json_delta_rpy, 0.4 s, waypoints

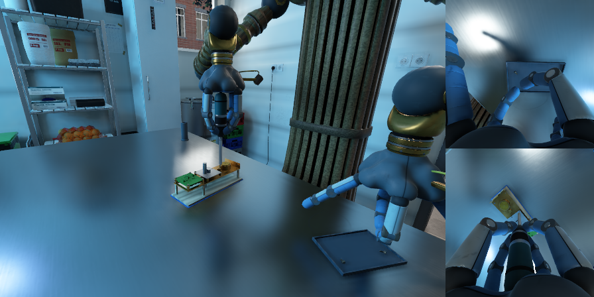R 581 22 206, 1 1 -100, 96 28 1, 24, tips 0 -21 178, 20 1 178, -2 22 178, -23 -1 178. L 472 436 49, 0 0 -100, 93 36 0, 8, tips 0 14 163, 146 0 158, 0 -14 163, -146 0 158. Base. Camera 945 519 345, -57 -76 -32, -80 60 1

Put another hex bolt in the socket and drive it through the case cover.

{"right": {"position": {"x": 0.1, "y": 0.1, "z": 1.0}, "grip": 0.05, "thumb": {"thumb_x": 1.0, "thumb_y": 28.0, "thumb_z": -18.9}, "index": {"index_x": -38.0, "index_y": -1.0, "index_z": -29.0}, "middle": {"middle_x": 1.6, "middle_y": -40.0, "middle_z": -30.0}, "ring": {"ring_x": 38.8, "ring_y": 1.8, "ring_z": -28.0}}, "left": {"position": {"x": -0.5, "y": 0.0, "z": -28.9}, "rotation": {"roll": 0.3, "pitch": -0.3, "yaw": 0.0}, "index": {"index_x": -0.5, "index_y": 0.0, "index_z": 0.5}, "middle": {"middle_x": 0.0, "middle_y": -0.5, "middle_z": 0.3}, "ring": {"ring_x": -0.3, "ring_y": 0.0, "ring_z": -0.2}}, "base": {"forward": 0.0, "left": -0.1, "turn_left": 0.0}}
